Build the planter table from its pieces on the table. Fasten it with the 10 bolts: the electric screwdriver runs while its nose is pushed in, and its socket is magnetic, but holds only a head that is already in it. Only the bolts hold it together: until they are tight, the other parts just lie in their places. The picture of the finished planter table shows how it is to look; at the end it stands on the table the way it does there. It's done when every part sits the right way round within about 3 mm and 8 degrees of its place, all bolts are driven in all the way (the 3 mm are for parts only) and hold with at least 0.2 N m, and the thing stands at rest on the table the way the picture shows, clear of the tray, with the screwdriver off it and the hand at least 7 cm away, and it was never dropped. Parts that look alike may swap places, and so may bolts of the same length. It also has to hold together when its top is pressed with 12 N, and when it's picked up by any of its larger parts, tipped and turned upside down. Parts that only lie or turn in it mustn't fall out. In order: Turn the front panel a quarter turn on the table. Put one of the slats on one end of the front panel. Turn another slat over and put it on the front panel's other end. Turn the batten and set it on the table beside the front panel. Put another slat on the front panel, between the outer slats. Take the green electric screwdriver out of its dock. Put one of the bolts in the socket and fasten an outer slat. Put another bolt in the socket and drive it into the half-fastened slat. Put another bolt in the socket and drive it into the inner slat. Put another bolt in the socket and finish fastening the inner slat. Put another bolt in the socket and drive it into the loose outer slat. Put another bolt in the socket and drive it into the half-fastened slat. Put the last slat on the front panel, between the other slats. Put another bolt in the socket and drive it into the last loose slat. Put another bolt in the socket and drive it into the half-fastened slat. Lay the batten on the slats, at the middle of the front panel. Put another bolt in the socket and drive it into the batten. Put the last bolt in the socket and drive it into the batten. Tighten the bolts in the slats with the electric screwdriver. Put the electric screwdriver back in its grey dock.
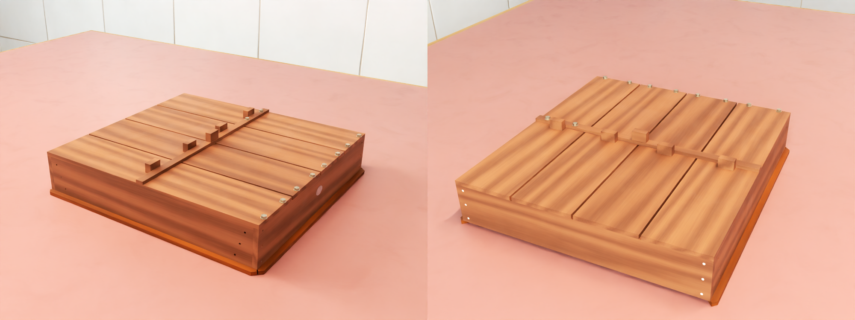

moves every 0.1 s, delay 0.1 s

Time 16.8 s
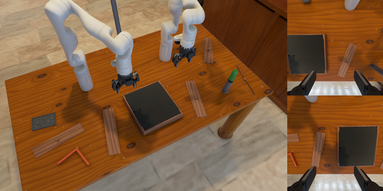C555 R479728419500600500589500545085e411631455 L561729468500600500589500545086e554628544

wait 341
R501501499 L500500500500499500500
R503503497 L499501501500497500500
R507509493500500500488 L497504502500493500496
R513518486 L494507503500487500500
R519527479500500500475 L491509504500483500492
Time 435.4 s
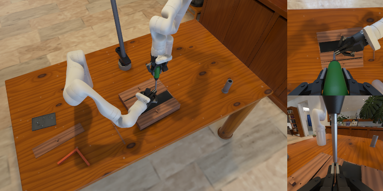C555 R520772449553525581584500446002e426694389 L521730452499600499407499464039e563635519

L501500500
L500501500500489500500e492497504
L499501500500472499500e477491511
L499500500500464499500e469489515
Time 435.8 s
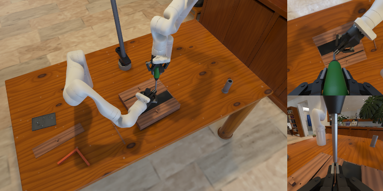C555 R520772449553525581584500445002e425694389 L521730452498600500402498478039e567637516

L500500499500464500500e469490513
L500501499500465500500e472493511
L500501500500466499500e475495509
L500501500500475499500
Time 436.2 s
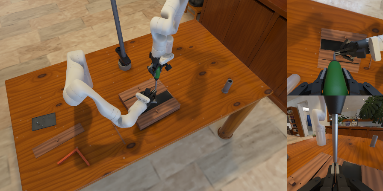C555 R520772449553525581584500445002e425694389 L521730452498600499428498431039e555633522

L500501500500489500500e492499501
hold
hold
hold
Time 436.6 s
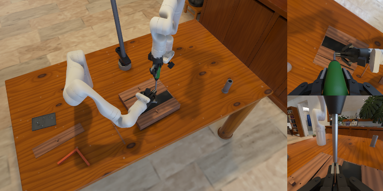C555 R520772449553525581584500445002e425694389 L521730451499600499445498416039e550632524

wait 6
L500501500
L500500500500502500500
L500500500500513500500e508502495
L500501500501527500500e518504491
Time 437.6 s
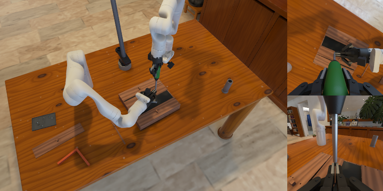C555 R520772449553525581584500445002e425694389 L521730452499600498445498417039e550632524

L500501500501534500500e525506488
L500501501500536500500e529508488
L501501501500537501500e532510486
L502500501501537501500e534513483
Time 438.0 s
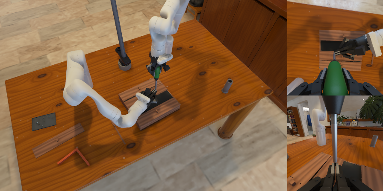C555 R520772449553525581584500446002e426693389 L521730452500600499413499450039e559634520

L501500501501525501500e525511485
L500501500
L500501499500489500500e491496504
L500501499500472500500e475490512
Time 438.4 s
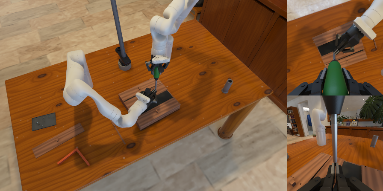C555 R520772449553525581584500446002e425693389 L521730452499600500401499484039e568638515

L499500500500464500500e468488516
L500500500500464500500e469490514
L499500500500465499500e472493511
L500501499500466499500e475495509
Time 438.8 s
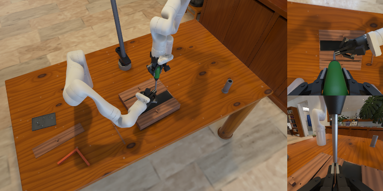C555 R520772449553525581584500445002e425694389 L521731452499600499420498440039e557634521

L500501500500476500500
L500501500500490500500
hold
L500501500
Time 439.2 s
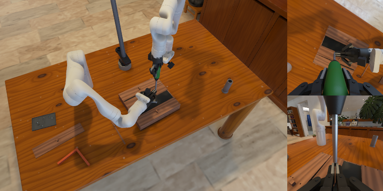C555 R520772449553525581584500445002e425694389 L521731451499600498445498416039e551632524

hold
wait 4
L500501500
hold
hold
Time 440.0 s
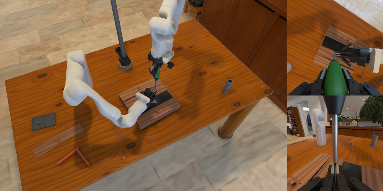C555 R520772449553525581584500445002e425694389 L521731451499600499445498416039e551632523

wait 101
L500500500500501500500
L500500500500512500500
L500500501500526500500e515503494
L500500501500533500500e525506489
L501501501500535500500e529508488
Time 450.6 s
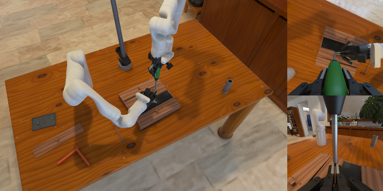C555 R520772449553525581584500445002e425694389 L521730452500600499430499428039e553633522

L501501500501537500500e531511484
L501501501501538501500e534514481
L502501501501538501500e537518478
L502500501500538500500e538522475
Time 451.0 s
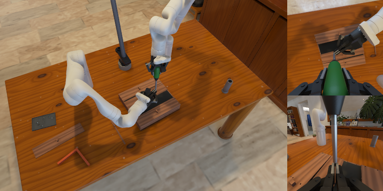C555 R520772449553525581584500446002e426693389 L521731452499600499403499476039e566637516

L501500500501536500500e536527470
L501500500501524500500e525521477
hold
L500500500500489500500e489491508
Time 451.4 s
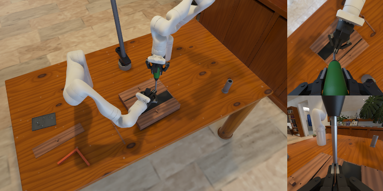C555 R520772449553525581584500446002e426693389 L522731453499600500403499525039e580646506

L499500499500472500500e471478522
L499499499500463499500e461474527
L499498499500462499500e461478525
L500498500499462499500e463482522
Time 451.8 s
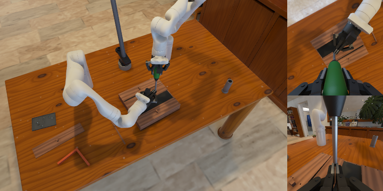C555 R520772449553525581584500445002e425694388 L521731452498600500400498492039e571640513

L499499500499462499500e465486519
L500499499500463499500e469490515
L500499499500465500500e472493510
L500499499500467500500e476495509
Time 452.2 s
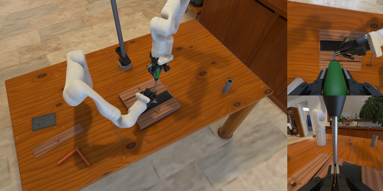C555 R520772449553525581584500445002e425694389 L521731452499600499421499439039e557634520

L499499500500478499500
L499499500500491499500
hold
hold
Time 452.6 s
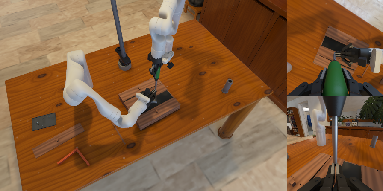C555 R520772449553525581584500446002e425694389 L521731451500600499445499416039e550632523

hold
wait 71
R500501500500500500514
R500501500500500500503
hold
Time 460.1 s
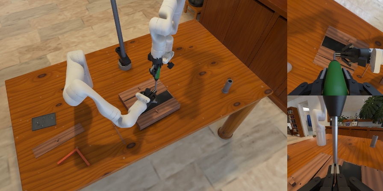C555 R520772449553525581584500446006e425694389 L521731451500600499445499416039e550632523

hold
L500496500
L500492500
L500489499
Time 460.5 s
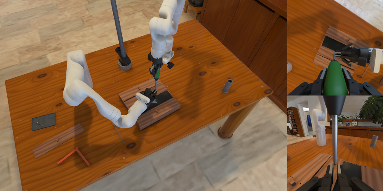C555 R520772449553525581584500445008e425694389 L521730451500600499445499416039e550632523

L500488499
L500490500
hold
hold
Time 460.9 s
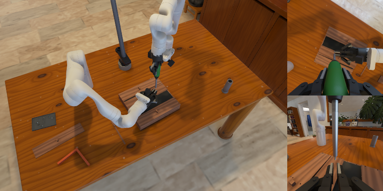C555 R520772449553525581584500445008e425694388 L521726451500600499445499416039e550632524

hold
hold
L500499500
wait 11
R499500499 L500499502
R499500497 L501499504
R495500494499500501500 L503499513
R490500492498501503504 L506500525
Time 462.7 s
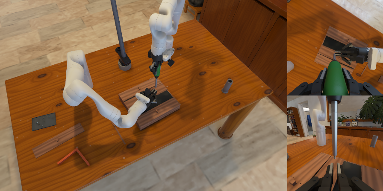C555 R520772448553525581584500445008e425694388 L521726452500600499445499416039e550632525

R486501497494503507500 L508504534
R483502508489504513509 L509510538
R482502517485506517500 L509517540500500501500
R481503520483509518500 L508520539
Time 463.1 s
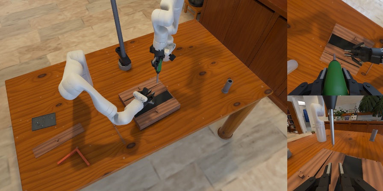C555 R514773448552537577582504442017e422682393 L524729465499600499445499416039e551628538

R480504522482510519504 L509521537499500500500
R479503523481511519500 L509522535
R480502523481511517504 L507520527
R483501519483511514500 L504517515
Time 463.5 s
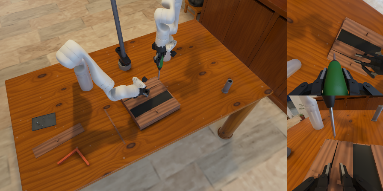C555 R506774457547569556570509429021e424654416 L528739481499600497445497416039e549627552

R485501517485510512503 L502512506
R487501515487509510500 L501508502
R488501514489507508500e509479557 L500504500
R492502509492505505500
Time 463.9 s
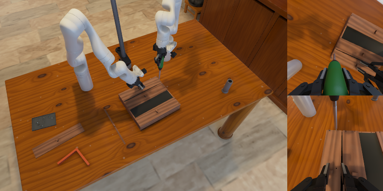C555 R499775465540586532557504418027e428639443 L529745486499600498445497416039e549627554

R496503505495503503500
R498504502
R499503502499500501500
R500504501
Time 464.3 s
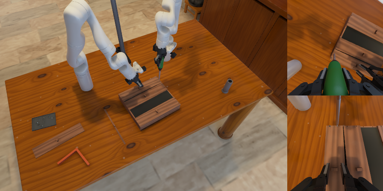C555 R497776468537590523552500415027e430635454 L529745486499600498445498416039e549627553

R501503500
R501502500
R501501500
hold
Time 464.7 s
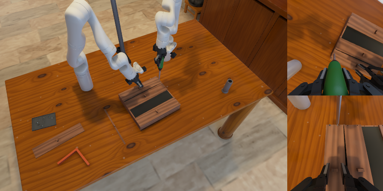C555 R497777468536591522552500415027e431636454 L529745486499600498445498416039e549627553

hold
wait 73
R500501500 L501499500
R499504501 L503500499
R499507500 L505501497
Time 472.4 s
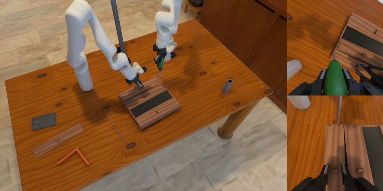C555 R497778468536591522552500415027e431636453 L529745485499600498445498416039e549627553

R499510499 L505502496
R498511499 L504501497
R498511500 L502501499
R500508500 L501501500
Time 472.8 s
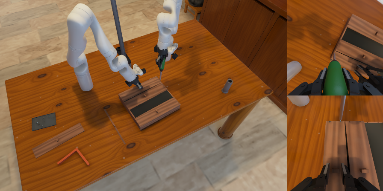C555 R496782468536591522552500415027e433638448 L531746484499600498445498416039e549627552

R500505500 L500501500
R500503500 L500501500
L500501500
R500500500 L500501500
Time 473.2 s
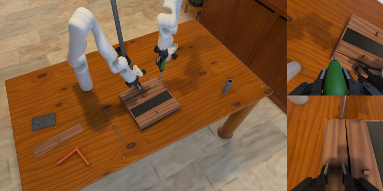C555 R496784468536591522552500415027e435641444 L531747484499600498445497416039e549627551

L500501500
hold
hold
hold
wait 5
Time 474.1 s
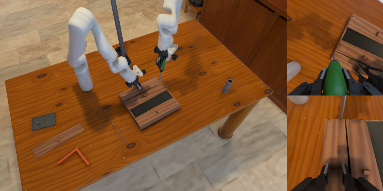C555 R496784468536591522552500415027e435641444 L531748484499600498445498416039e550627551

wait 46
L499500500
L497502498501500498500
L496503497502500497500
L497503498
L500505501
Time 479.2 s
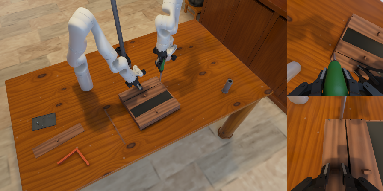C555 R496784468536591522552500415027e435641444 L530749483501600499445500416039e550627547

L500509501
L500510501
hold
hold
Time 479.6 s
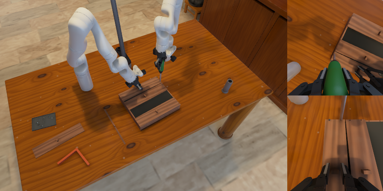C555 R496784468536591522552500415027e435641444 L530750483502600500445501416039e550627546

hold
hold
hold
hold
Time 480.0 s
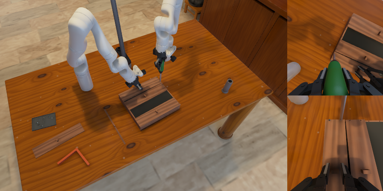C555 R496784468536591522552500415027e435641444 L530750483502600499445500416039e550627546

L501506502
hold
hold
L501506501
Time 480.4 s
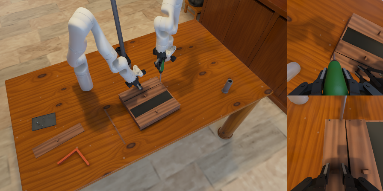C555 R496784468536591522552500415027e435641444 L530750483502600499445500416039e550627546

L500506501
L500506501
hold
hold
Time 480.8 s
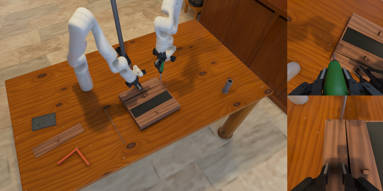C555 R496784468536591522552500415027e435641444 L530751483502600499445500416039e550627546

hold
hold
hold
hold
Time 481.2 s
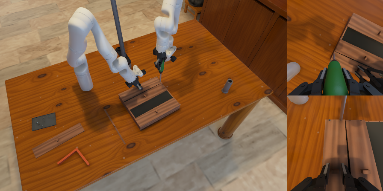C555 R496784468536591522552500415027e435641444 L530751483502600499445500416039e550627546

hold
hold
L501506502
hold
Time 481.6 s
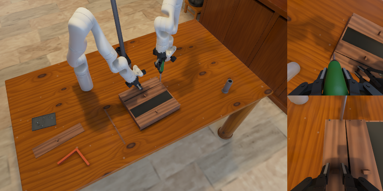C555 R496784468536591522552500415027e435641444 L530751483502600499445500416039e550627546

hold
L501507501
hold
L501506502
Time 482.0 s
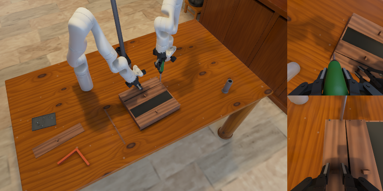C555 R496784468536591522552500415027e435641444 L530751483502600499445500416039e550627546

hold
L501506502
hold
hold
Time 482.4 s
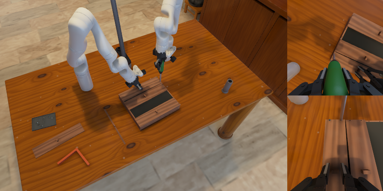C555 R496784468536591522552500415027e435641444 L530751483502600499445500416039e550627545

hold
hold
L501506502
L501505502
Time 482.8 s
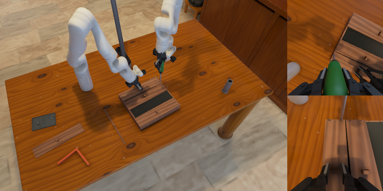C555 R496784468536591522552500415027e435641444 L530751483502600499445500416039e550627545

L501502502
L501499502
L501498502
L501499501
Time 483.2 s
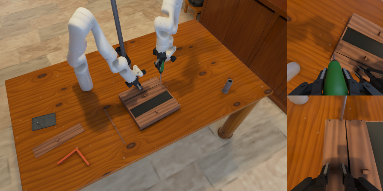C555 R496784468536591522552500415027e435641444 L530751483502600499445500416039e550627546

L501499501
L501498501
hold
hold
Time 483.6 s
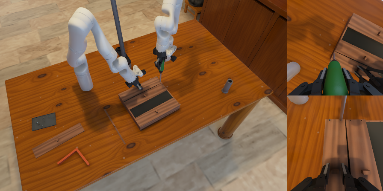C555 R496784468536591522552500415027e435641444 L530750483501600499445499416039e550627547

hold
hold
hold
hold
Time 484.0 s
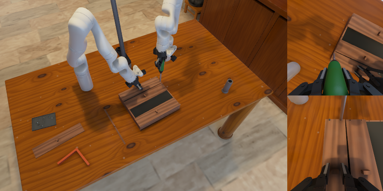C555 R496784468536591522552500415027e435641444 L530750483501600499445499416039e550627547

hold
hold
hold
hold
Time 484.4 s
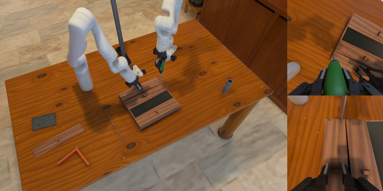C555 R496784468536591522552500415027e435641444 L530750483501600499445499416039e550627547

hold
hold
hold
L500502501
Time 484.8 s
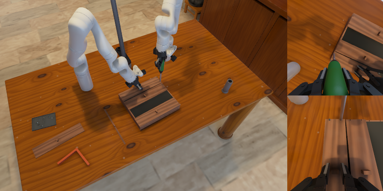C555 R496784468536591522552500415027e435641444 L530750483501600499445499416039e550627547

L500507501
L500508501
L500502501
L501497501
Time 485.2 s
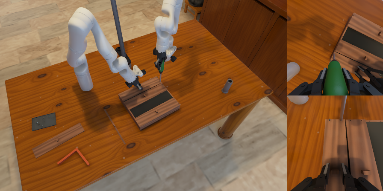C555 R496784468536591522552500415027e435641444 L530751483501600499445499416039e550627546

L501497501
L501497500
hold
hold
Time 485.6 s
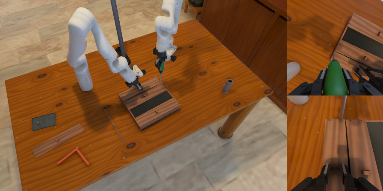C555 R496784468536591522552500415027e435641444 L530750483501600499445499416039e550627547

L500498500
hold
hold
hold
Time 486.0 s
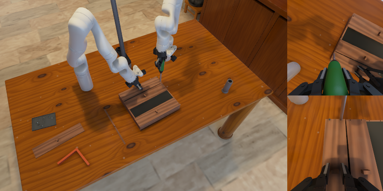C555 R496784468536591522552500415027e435641444 L530750483501600499445500416039e550627547

hold
hold
hold
hold
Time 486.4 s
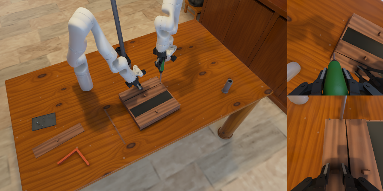C555 R496784468536591522552500415027e435641444 L530750483501600499445500416039e550627547

L500502501
L500507501
L500507501
L500501501
